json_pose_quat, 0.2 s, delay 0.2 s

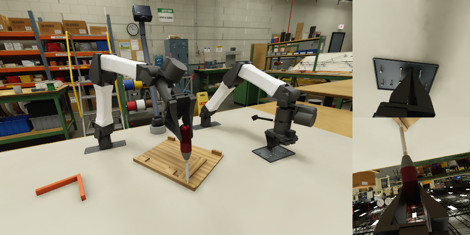R 492 -42 949, 83 9 -55, -9 100 1, 35. L 440 400 775, -1 0 -100, 8 100 0, 1. Camera 891 -222 1161, -88 34 -33, 38 93 -5
{"right": {"position": [0.492, -0.042, 0.949], "rotation": [0.476, -0.039, 0.878, 0.028], "gripper": 0.035}, "left": {"position": [0.440, 0.400, 0.775], "rotation": [0.003, -0.042, -0.999, -0.001], "gripper": 0.001}}

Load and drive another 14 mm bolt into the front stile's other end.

{"right": {"position": [0.492, -0.042, 0.944], "gripper": 0.025}, "left": {"rotation": [0.002, -0.042, -0.999, -0.001], "gripper": 0.000}}
